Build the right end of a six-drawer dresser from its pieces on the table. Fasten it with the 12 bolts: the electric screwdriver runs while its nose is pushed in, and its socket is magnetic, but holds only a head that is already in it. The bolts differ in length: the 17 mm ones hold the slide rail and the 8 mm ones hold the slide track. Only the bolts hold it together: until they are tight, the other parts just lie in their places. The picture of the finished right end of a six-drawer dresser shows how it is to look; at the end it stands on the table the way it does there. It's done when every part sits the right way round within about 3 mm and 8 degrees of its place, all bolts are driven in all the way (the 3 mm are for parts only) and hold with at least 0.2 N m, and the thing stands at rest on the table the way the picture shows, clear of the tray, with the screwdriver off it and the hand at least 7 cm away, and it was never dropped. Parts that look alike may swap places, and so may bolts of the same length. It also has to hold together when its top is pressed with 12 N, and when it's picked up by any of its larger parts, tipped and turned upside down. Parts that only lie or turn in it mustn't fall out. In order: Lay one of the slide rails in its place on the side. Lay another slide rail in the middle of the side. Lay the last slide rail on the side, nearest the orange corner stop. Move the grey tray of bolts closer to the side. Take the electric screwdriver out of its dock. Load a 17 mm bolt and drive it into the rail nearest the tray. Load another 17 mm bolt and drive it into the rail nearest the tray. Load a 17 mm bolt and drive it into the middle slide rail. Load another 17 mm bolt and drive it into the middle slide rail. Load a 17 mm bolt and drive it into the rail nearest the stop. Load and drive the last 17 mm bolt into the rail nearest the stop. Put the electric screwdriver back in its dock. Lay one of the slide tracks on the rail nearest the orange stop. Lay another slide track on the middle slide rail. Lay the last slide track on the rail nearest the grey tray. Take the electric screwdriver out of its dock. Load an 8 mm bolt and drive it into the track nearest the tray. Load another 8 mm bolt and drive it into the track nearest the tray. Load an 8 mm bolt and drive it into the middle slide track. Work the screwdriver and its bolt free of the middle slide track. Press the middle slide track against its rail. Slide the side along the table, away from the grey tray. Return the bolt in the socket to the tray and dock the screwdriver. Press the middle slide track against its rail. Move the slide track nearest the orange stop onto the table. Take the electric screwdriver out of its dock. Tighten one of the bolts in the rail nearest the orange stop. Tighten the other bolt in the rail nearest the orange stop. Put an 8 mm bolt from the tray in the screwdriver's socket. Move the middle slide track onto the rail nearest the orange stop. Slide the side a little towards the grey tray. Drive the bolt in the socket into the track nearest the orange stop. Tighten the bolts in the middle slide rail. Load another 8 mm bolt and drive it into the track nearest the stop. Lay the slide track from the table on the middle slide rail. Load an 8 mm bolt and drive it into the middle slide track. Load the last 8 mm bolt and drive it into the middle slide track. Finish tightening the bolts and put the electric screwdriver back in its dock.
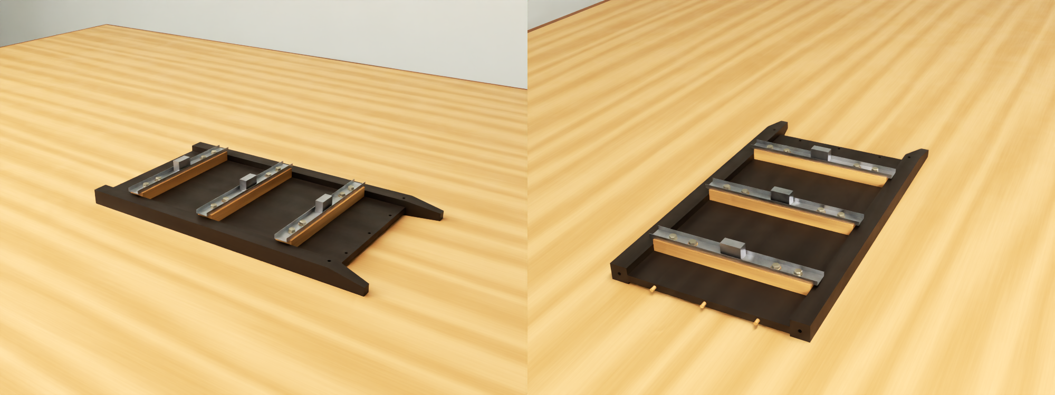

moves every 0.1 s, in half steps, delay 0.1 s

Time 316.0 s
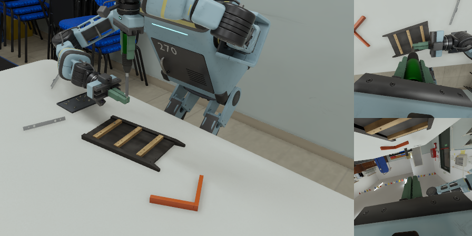C530 R467639515578509438562499578002e393633619 L466602515500600500448500586031e538565491

L496514498
L497512500
L500512500
hold
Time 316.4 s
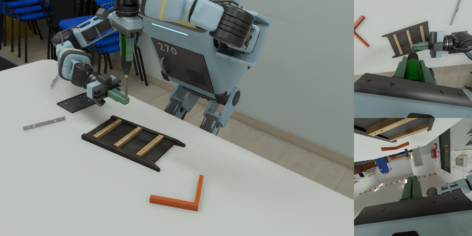C530 R467640514578509438562499578002e393633619 L466603514500600500448500586031e537566491

hold
L500508500
L500504500
L502500499
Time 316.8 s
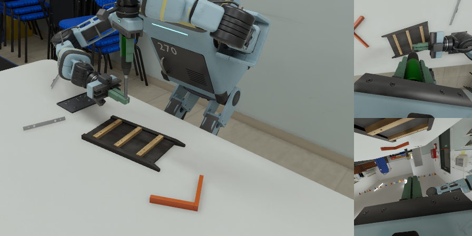C530 R467640515578509438562499578002e393633619 L466604514499600500448500585031e537567491

L502498499
L504496499
Le504492502
L502500499
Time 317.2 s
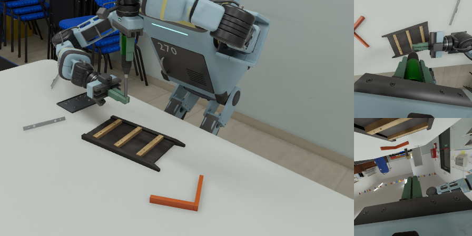C530 R467639514578509438562499578002e393633619 L466603514499600500448500585031e538566491

L500500500
hold
hold
hold
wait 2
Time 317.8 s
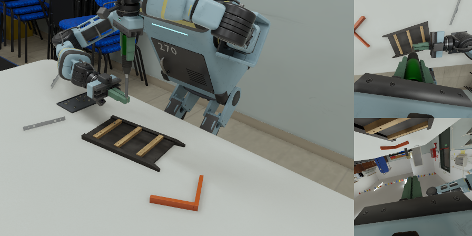C530 R467639515578508438562499578002e393633619 L466603514500600500448500586031e538565491

hold
hold
hold
hold
hold
hold
hold
hold
hold
hold
hold
hold
L500498500
hold
hold
hold
hold
hold
hold
hold
hold
hold
hold
hold
hold
hold
hold
hold
hold
hold
hold
hold
hold
L498496501
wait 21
L500492500
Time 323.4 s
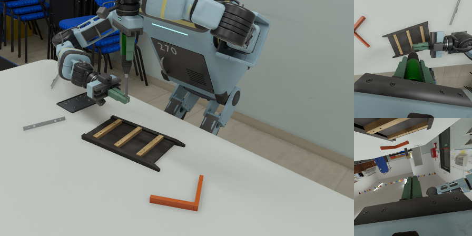C530 R467639515578508438562499578002e393633619 L466602514500600500448500586031e538565492

L499486498
L496484498
L495484496
L492488496
